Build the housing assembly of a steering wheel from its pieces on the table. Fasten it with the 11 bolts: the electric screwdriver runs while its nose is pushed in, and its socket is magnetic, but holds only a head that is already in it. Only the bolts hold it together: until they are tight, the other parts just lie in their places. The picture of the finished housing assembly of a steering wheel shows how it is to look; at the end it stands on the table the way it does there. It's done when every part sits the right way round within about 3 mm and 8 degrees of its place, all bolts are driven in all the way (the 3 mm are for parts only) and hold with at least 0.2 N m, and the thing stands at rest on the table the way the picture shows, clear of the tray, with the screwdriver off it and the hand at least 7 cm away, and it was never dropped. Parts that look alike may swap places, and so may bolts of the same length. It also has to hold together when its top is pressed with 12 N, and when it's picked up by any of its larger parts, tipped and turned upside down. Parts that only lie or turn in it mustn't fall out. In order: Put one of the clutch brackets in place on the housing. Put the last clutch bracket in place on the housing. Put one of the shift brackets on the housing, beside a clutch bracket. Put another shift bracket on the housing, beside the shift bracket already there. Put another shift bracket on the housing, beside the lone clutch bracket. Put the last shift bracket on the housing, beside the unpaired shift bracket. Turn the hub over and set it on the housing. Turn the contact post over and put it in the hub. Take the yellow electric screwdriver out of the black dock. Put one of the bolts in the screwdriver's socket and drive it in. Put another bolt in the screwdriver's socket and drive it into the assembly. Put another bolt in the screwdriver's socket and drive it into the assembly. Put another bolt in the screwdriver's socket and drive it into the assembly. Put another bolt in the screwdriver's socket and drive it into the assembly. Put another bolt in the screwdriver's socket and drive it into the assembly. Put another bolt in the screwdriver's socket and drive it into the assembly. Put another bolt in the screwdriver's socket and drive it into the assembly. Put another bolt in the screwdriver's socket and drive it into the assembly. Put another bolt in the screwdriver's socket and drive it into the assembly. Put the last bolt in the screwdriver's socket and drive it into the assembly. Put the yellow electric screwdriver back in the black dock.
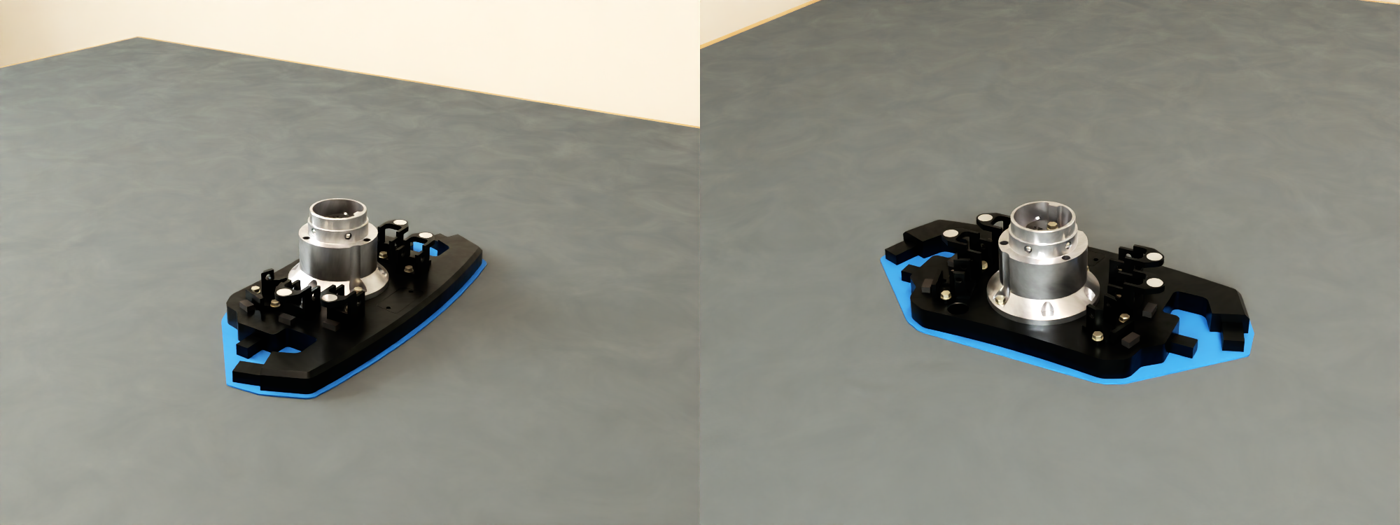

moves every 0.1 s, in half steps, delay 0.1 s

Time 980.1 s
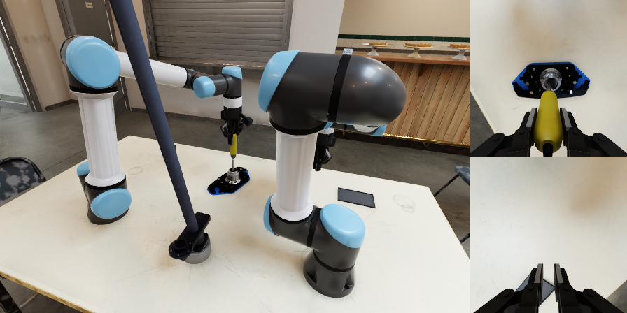C528 R584630470500600500468500595014 L498616498502600499437501422029

hold
hold
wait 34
L500500500
L497486500
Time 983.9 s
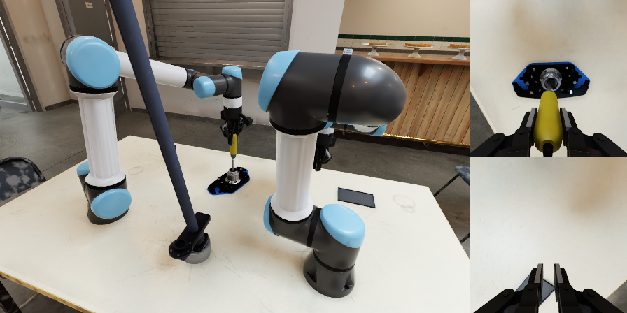C528 R584630470500600500468500595014 L498615498502600499437501422029

L493468505
L484450510
L463444521
L436450537
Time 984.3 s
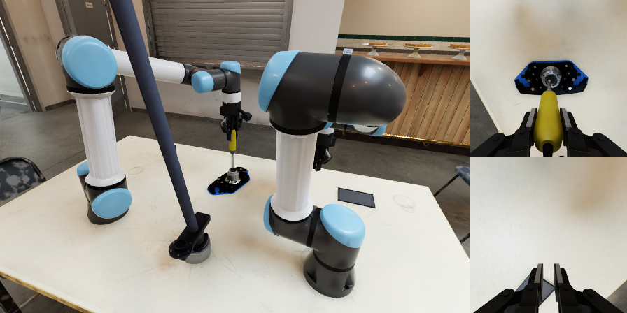C528 R584630470500600500468500595014 L495608500503600500437502422029

L420460547
L414466550
L416474552
L415478553
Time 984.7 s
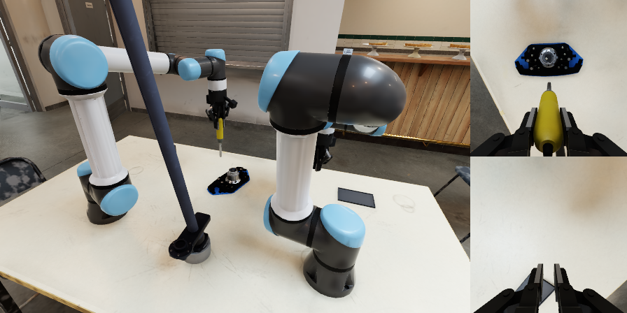C528 R584630470500600500468500595014 L478600510504600500437502422029

L410482555
L412486550
L413488552
L413486552
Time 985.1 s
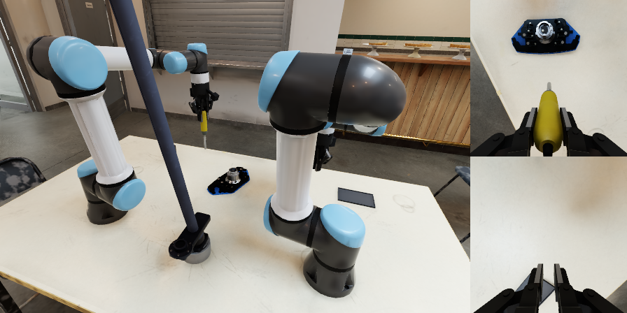C528 R584630470500600500468500595014 L461596520503600500437502422029

L413490552
L414494550
L412500550
L412500553
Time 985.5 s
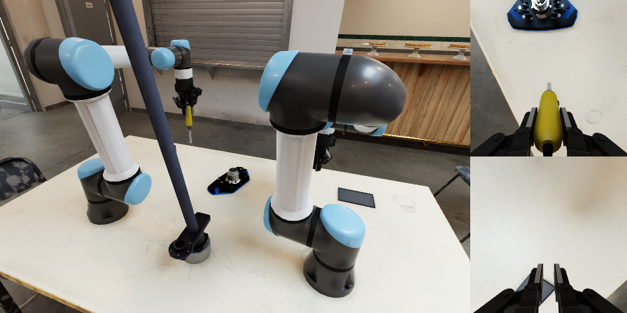C528 R584630470500600500468500595014 L440594532503600500437502422029

L410508555
L412516553502500501500
L425524544
L452532528
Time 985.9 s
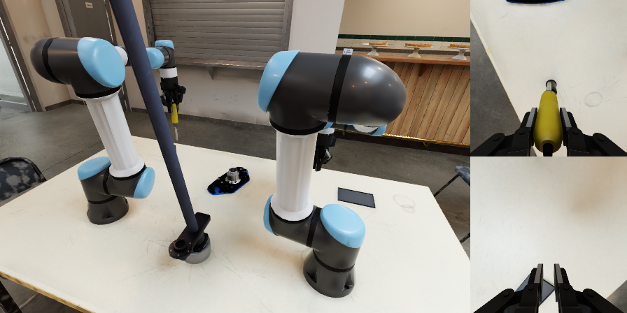C528 R584630470500600500468500595014 L422596543503600500437502422029

L477532514
L492526506
L499514502
L500504500
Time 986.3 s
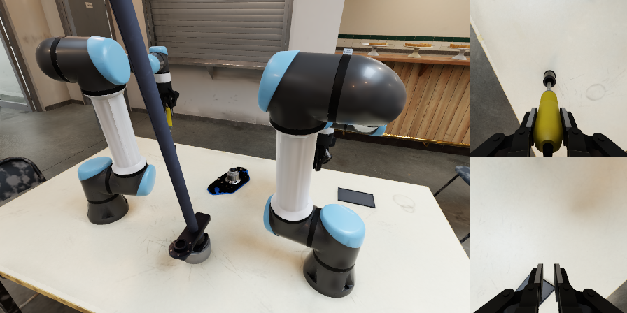C528 R584630470500600500468500595014 L416603547502600500437502422029

hold
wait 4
L500500500
hold
hold
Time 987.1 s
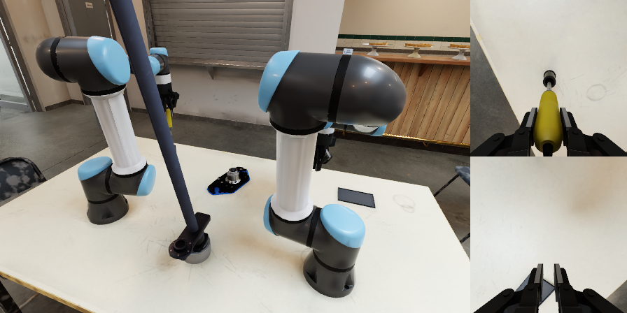C528 R584630470500600500468500595014 L416604547502600500437502422029

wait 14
L500504500
L501512498
L501526498
L503538500
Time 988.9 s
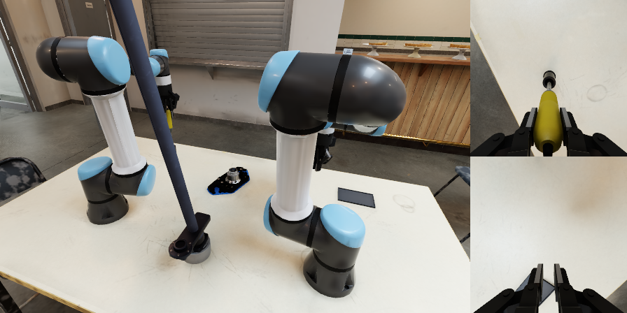C528 R584630470500600500468500595014 L416607546502600500437502422029

L503552500
L501564498500498500500
L500566497
L503558497
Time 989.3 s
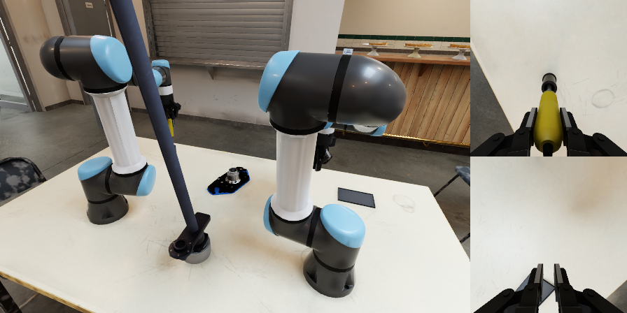C528 R584630470500600500468500595014 L416621546502600500438501422029

L501540498
L500530500
L498520499
L498512499
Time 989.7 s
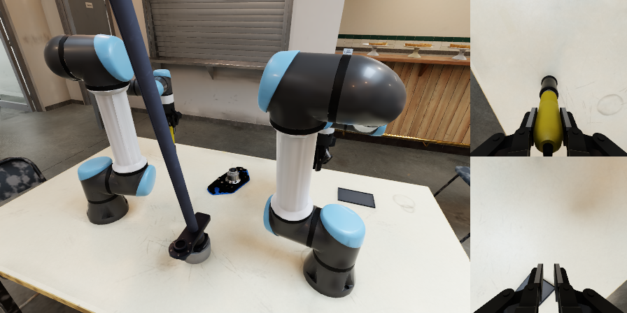C528 R584630470500600500468500595014 L416628546502600500438502421029

L500506500
L501504498
hold
hold
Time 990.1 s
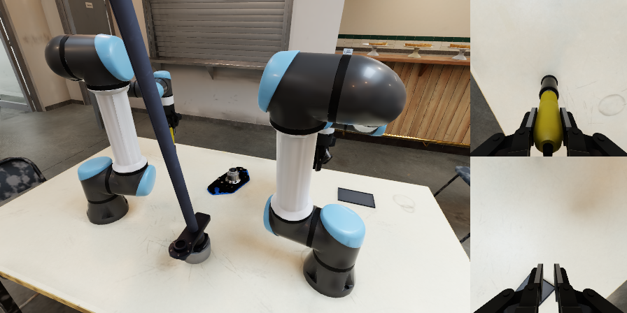C528 R584630470500600500468500595014 L416629546502600501438502421029

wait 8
L503500497500500500522
hold
hold
hold
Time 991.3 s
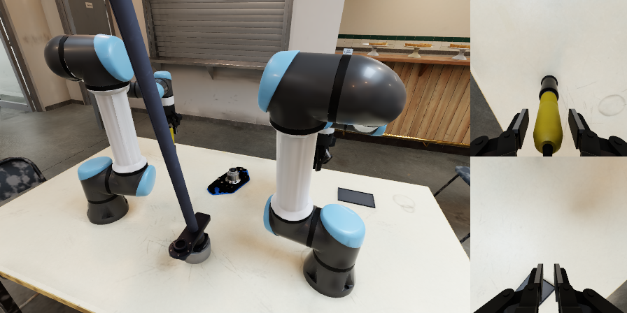C528 R584630470500600500468500595014 L416629546501600501438502421051

L500498500
L500494500
L498488499
L500478500
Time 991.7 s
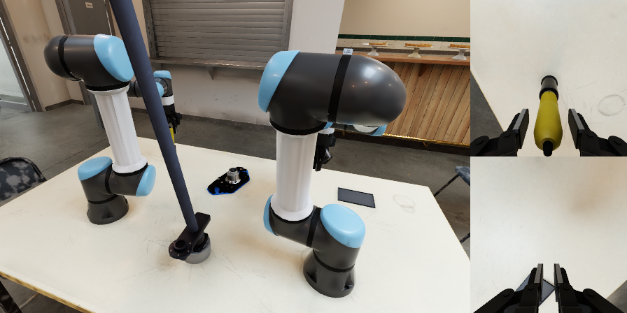C528 R584630470500600500468500595014 L416627546502600501438502421051

L502466501
L502446501
L500430503
L500434500
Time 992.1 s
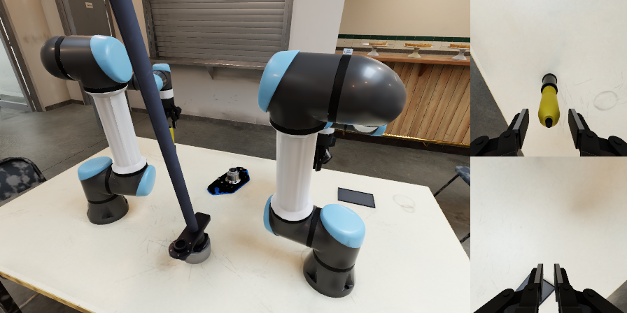C528 R584630470500600500468500595014 L416616546502600502438502422051

L500452500
L500466500
L497480500
L499490502
